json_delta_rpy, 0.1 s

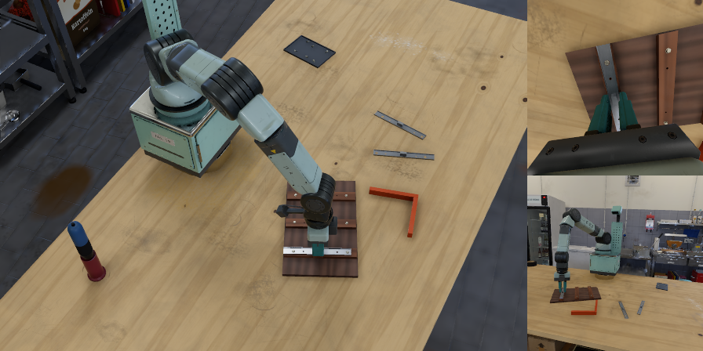R 480 -162 38, 0 0 -100, -45 89 0, 18. Camera 917 -1001 1465, -37 53 -77, 86 51 -6

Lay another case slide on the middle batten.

{"arm": {"position": {"x": 0.6, "y": 3.7, "z": 9.7}, "grip": 0.42}}
